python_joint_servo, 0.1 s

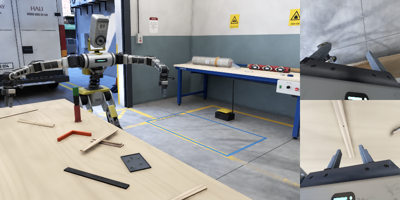R joints 102 126 -104 75 -99 77 27, 68 -734 844, 3 -13 -99, 97 24 0, 54. L joints 84 49 -94 70 89 -81 -98, 533 343 847, 0 -1 -100, 87 -49 1, 110. Torso joints 368. Base. Camera 2068 -1007 1306, -76 60 -24, 62 79 -1
right.servo_j([1.775, 2.201, -1.822, 1.301, -1.723, 1.340, 0.463])
right.gripper.move(0.054)
left.servo_j([1.474, 0.849, -1.640, 1.230, 1.562, -1.410, -1.702])
left.gripper.move(0.110)
torso.move(0.368)
base.move(0.000, 0.000, 0.000)

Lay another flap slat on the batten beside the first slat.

right.servo_j([1.779, 2.274, -1.875, 1.410, -1.709, 1.356, 0.511])
right.gripper.move(0.042)
